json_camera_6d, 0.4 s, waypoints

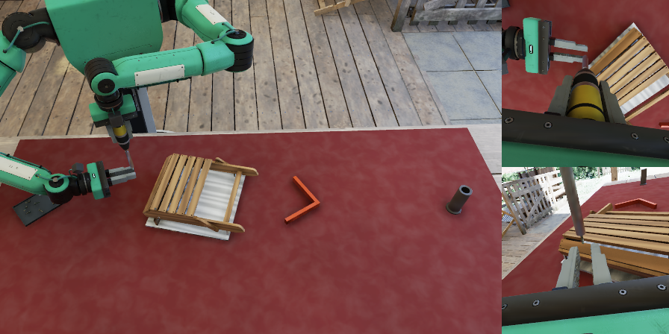R -372 18 1303, 92 -23 33, 38 72 -58, 16. L -363 -88 1182, -1 63 77, 92 -29 25, 34. Base. Camera 1136, 1 -64 -77
{"right": {"position": [-0.372, 0.018, 1.303], "rotation": [0.104, -0.659, -0.745, 0.384, 0.717, -0.581], "gripper": 0.016}, "left": {"position": [-0.363, -0.088, 1.182], "rotation": [-0.385, -0.715, 0.584, 0.923, -0.294, 0.248], "gripper": 0.034}, "base": [0.000, 0.000, 0.000]}

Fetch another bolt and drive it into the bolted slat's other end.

{"right": {"position": [-0.319, 0.022, 1.293], "rotation": [0.346, -0.697, -0.628, 0.390, 0.716, -0.579], "gripper": 0.009}, "left": {"position": [-0.290, -0.135, 1.233], "rotation": [-0.385, -0.715, 0.584, 0.923, -0.294, 0.249], "gripper": 0.000}, "base": [0.000, 0.000, 0.000]}
